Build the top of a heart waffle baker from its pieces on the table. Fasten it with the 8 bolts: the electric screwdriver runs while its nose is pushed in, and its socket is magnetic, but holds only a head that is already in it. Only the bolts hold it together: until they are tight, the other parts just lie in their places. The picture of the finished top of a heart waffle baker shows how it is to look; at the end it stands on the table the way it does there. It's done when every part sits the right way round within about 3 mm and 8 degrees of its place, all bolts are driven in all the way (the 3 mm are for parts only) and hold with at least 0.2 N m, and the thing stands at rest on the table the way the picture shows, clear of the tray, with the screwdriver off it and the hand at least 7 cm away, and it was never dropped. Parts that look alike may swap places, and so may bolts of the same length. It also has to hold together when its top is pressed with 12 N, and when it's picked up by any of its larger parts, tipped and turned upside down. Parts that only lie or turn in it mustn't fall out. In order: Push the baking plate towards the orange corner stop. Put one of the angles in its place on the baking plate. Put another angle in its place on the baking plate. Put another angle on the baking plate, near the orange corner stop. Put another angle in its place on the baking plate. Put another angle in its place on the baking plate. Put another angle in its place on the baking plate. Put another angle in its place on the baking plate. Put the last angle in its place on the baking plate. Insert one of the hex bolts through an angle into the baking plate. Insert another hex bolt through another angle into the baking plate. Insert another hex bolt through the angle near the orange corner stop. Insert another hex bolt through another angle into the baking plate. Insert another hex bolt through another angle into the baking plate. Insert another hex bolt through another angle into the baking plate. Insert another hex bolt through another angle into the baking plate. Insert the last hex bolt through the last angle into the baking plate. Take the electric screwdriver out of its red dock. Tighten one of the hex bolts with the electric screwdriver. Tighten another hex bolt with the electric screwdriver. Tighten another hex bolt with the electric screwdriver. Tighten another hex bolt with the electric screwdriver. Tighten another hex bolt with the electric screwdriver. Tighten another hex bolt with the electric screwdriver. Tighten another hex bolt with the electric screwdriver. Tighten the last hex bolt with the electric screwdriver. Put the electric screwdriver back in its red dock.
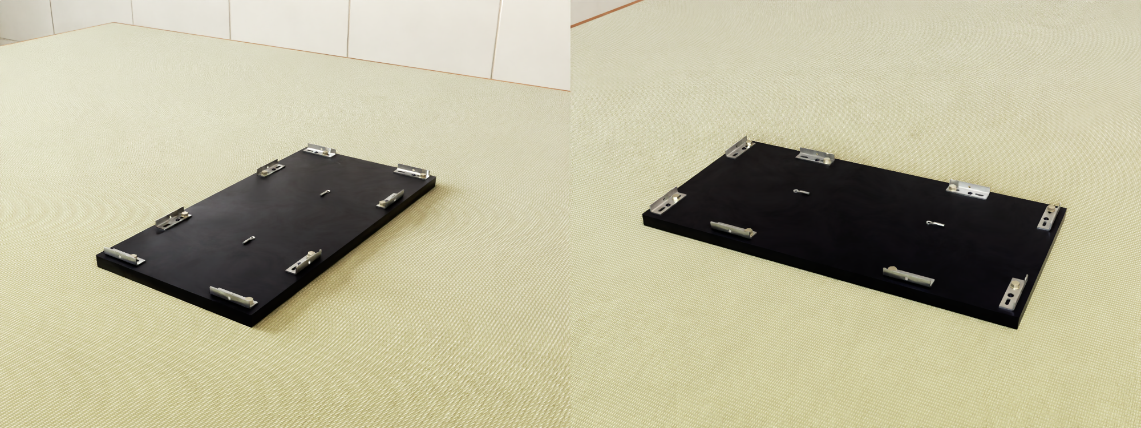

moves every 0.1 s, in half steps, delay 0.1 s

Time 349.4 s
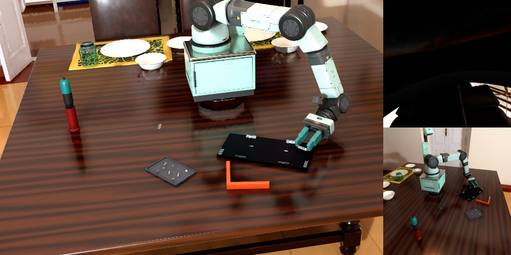C530 R578731611434528430573500431035e583643669

R500504500500500500514
R500502500500500500511
hold
hold
hold
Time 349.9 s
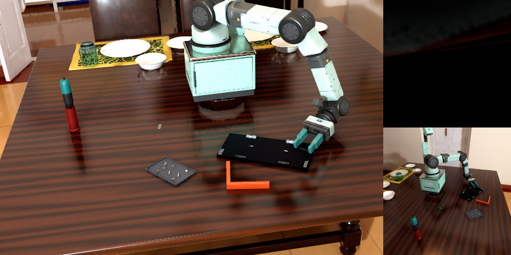C530 R578732612434528430573500432046e582644668

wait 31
R500496500
R500490500501500498500
R500486500504500495500
R498492499514500486500
R498498499528500474500
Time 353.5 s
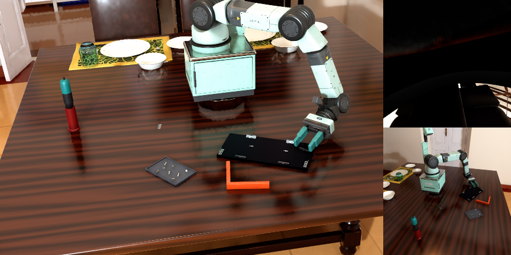C530 R578730612436534431573500432046e581638666

R498500499545502458500
R497500501557508443500
R497500501564520433500
R501500503562534428500e348440417
R504498500553556422500
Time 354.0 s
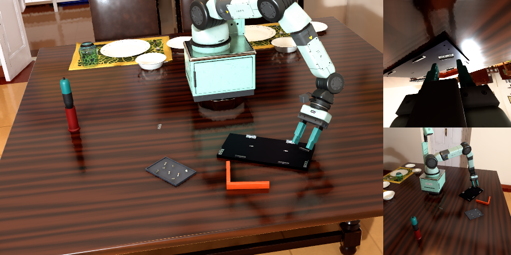C530 R578730612461587469563500422046e554615649

R504498500541574426500
R504500500525586439500
R504502501511592457500
R504500501503596477500e474492496
R501500503502596490500
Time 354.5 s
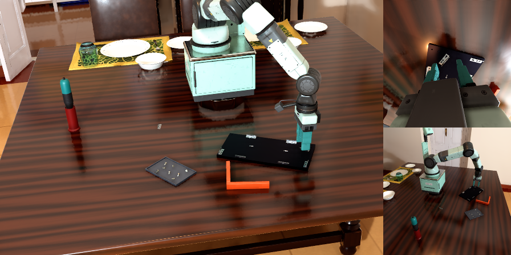C530 R579730612499600499489499401046e530613640

R501502503501594496500
R503500503500596500500
R503498503500594500500
R503500503500596500500
R501500503500596500500
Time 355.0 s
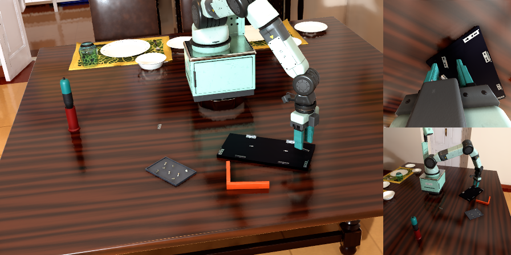C530 R580730613500600500417500445046e537609644

R504500501500596500500
R501500503500596500500
R504500501500596500500
R503500503500594500500e526494515
R501500503500588500500
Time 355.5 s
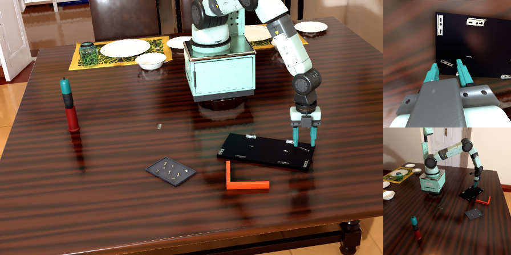C530 R580730614500600500404501528046e546606649

R499500502500576500500
R502502501500558500500
R502508501500538500500
R502512501500518500500
R500510500500506500500
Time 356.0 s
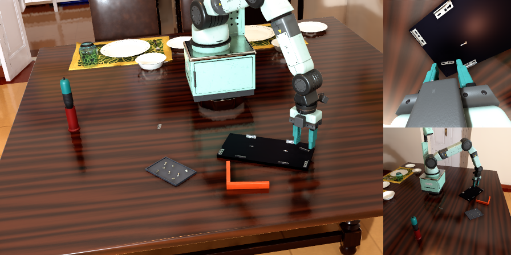C530 R581731614500600500427500569046e550606651

R500508500
R500504500500500500500
hold
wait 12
R500502500
R499504502
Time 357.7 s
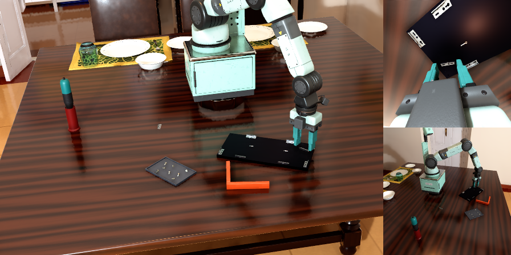C530 R581732614500600500428500569046e551607651

R499508502
R500512500
R500514500
R500512500
hold
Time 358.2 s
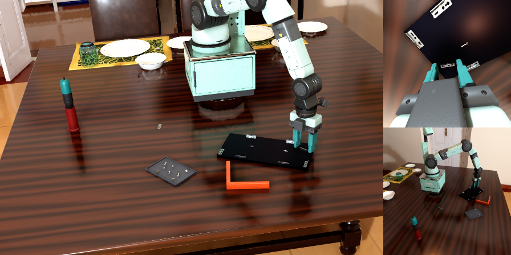C530 R581735614500600500428500569046e551609650

R500502500
R500500500500500500482
hold
hold
hold
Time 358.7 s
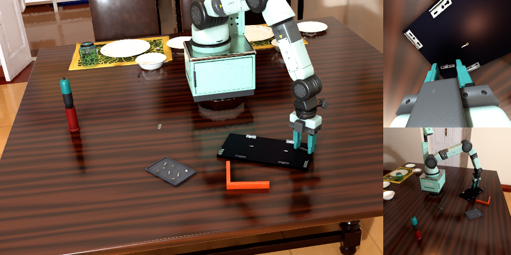C530 R581736614500600500428500569035e551610650

hold
hold
R500500500500500500492
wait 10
R500492500
R500482500
R502476501500494500500
R502476501500484500500
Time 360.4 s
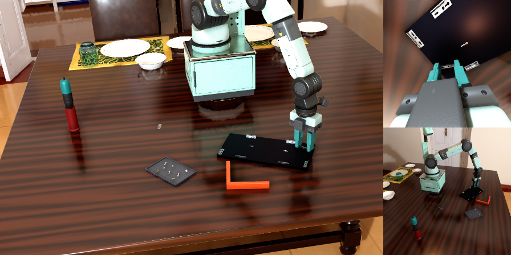C530 R581733614500600500427500568035e551607651

R504482501500466500500
R507492503500446500500
R511498504500428500500
R512500503500416500500
R514502503500408500500
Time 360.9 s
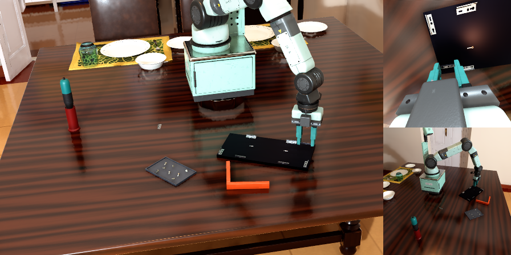C530 R583730615500600500402501522035e547606649

R513502505500406500500e475514481
R512500507500406500500
R511498504500406500500
R511500504500406500500
R510500506500410500500
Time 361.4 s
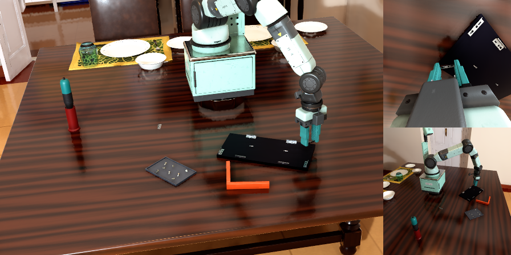C530 R586730616500600500421500439035e541610645

R509500506500422500500
R505500504500436500500
R504502501500456500500
R504504501500476500500
R502508501500490500500
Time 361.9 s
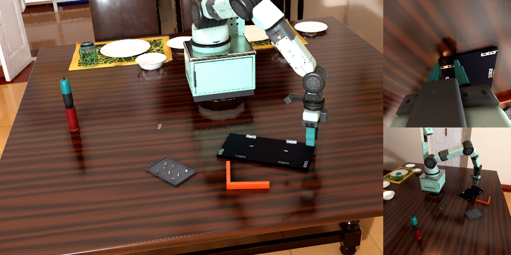C530 R588731617500600500461500408035e538612643

R500508500500496500500
R500506500
hold
hold
hold
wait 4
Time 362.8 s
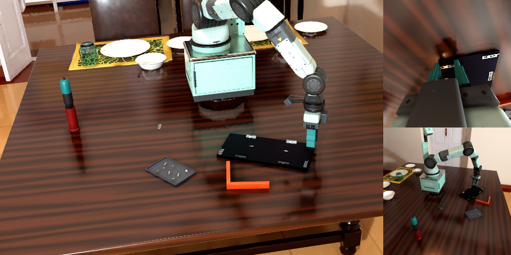C530 R588732617500600500462500407035e539613643

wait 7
R500502500
hold
R502508501
R502512501
R500514500
R500514500
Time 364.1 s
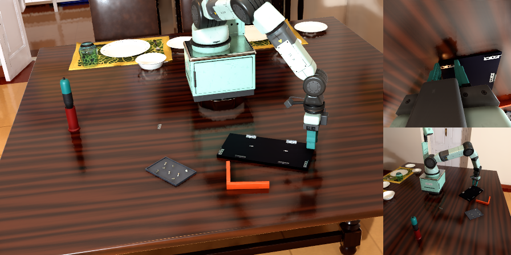C530 R588734617500600500462500407035e539615642

R500510500
hold
hold
R502502501
R500502500
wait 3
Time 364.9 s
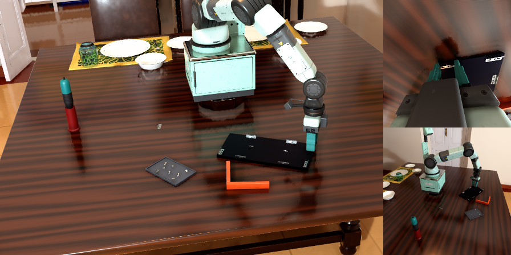C530 R588736617500600500462500407035e540616642

hold
hold
hold
hold
hold
hold
hold
hold
hold
hold
hold
hold
hold
hold
hold
hold
R500500500500500500514
R500500500500500500509
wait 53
R500498500
R500490500
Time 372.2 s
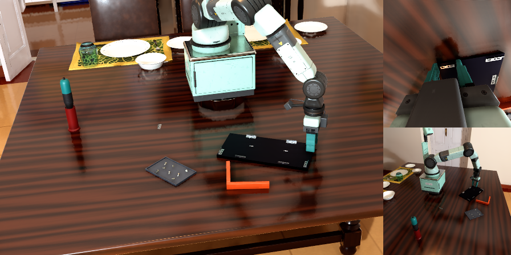C530 R588736617500600500462500407044e540616642

R497478501500502500505
R488456502500506500500e481466505
R473444502500514500500
R448450505500528500500
R427466509500540500497
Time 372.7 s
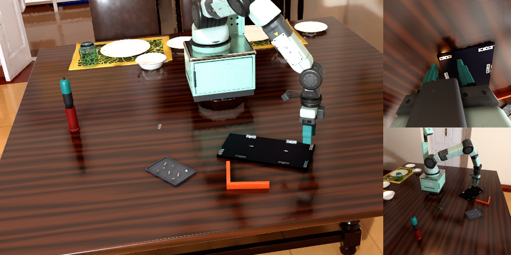C530 R582725618501600500452500412049e534605645

R409484511500550500500
R395494514502558501500
R393500519502560501500
R391500523500560500500
R390500527500560500500
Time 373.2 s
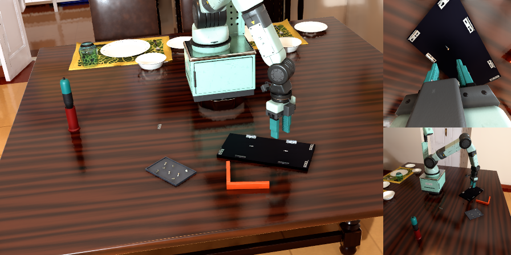C530 R555723622501600500415500447046e524593649

R391500529502560501500
R392500532502558501500
R393500535499558502500
R399500537499558502500
R399498541500560500500
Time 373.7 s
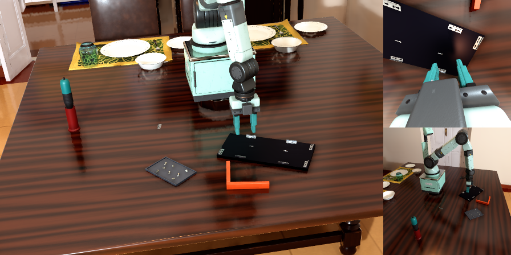C530 R527723631500600500400500500046e515586653

R398500543500560500500
R400500546502560501500
R401498548502560501500
R404498552500558500500
R405498552500558500500
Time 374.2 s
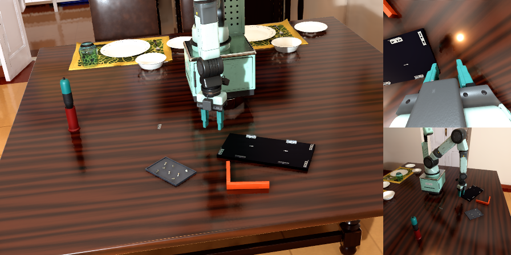C530 R500723643500600500415500552046e500583656

R404500556500560500500
R407500559500560500500
R411502565502558501500
R408502568502560501500
R413504566500558500500
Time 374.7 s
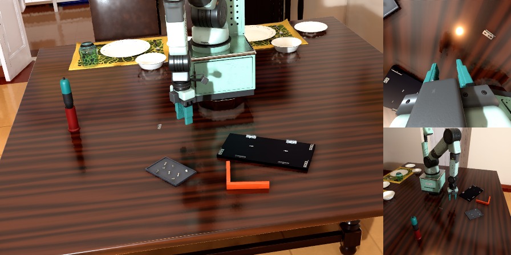C530 R475723659500600500455500589046e478583663

R415510567500560500500
R422522565500556500500
R434536555499546502500e430536519
R448546544501536503500
R466542525502524501500
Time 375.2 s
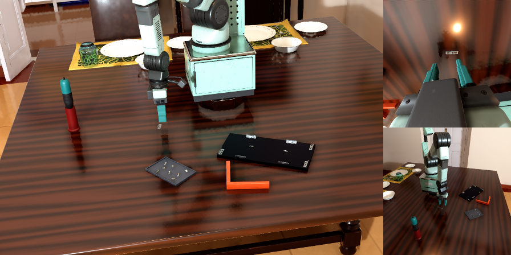C530 R456730675500600500500500600046e457590671

R480532513500514500500
R493520508
R499510502
hold
hold
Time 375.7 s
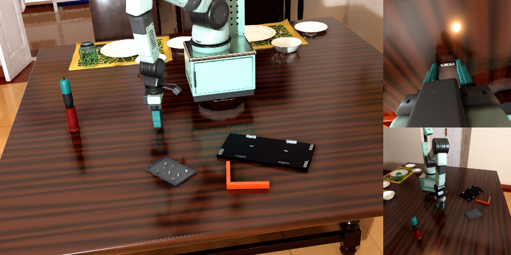C530 R454735677500600500506500600046e453595671

hold
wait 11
R502502501500504500500
R504504501500508500500
R504506501500508500500
R502510501
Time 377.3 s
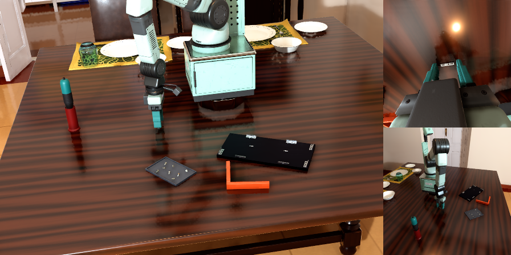C530 R454736677500600500511500599046e453595670

R503514499500502500500
R503514499
R502510501
R500504500
R500502500
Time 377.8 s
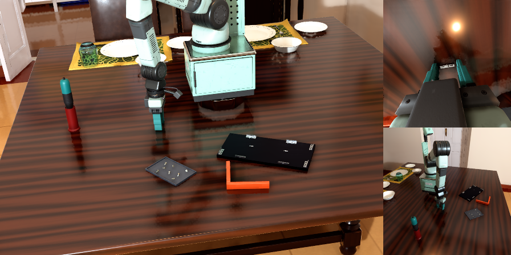C530 R454738677500600500511500599046e452598669

R500502500500500500482
hold
R500500500
hold
hold
hold
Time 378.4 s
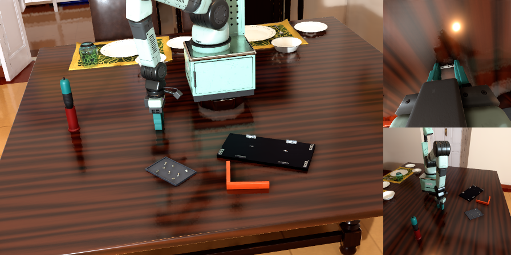C530 R455738677500600500511500599035e452599668

R500500500500500500492
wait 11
R500498500
R500492500
R501482498
R504462495
R507444492500502500500
R522444479500504500500
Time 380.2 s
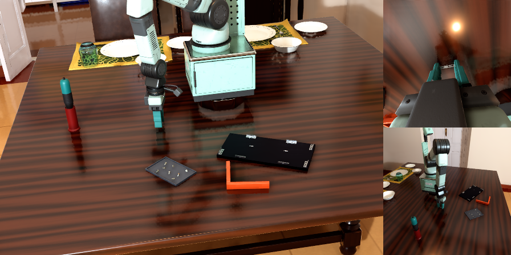C530 R455733676500600500512500599035e456591672

R540456464500506500500
R560476453500508500500
R574492446501508498500
R584500441501510498500
R589500441500512500500
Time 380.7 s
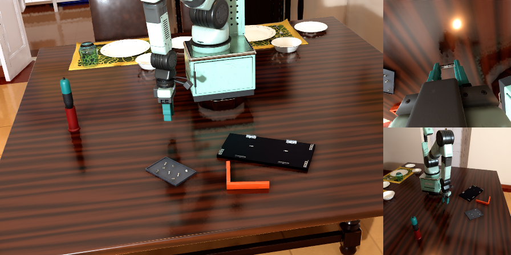C530 R469725665500600500518500598035e473585664

R594498443500512500500
R597498446500510500500
R599498454498510499500
R603500459498512499500
R603500464500512500500
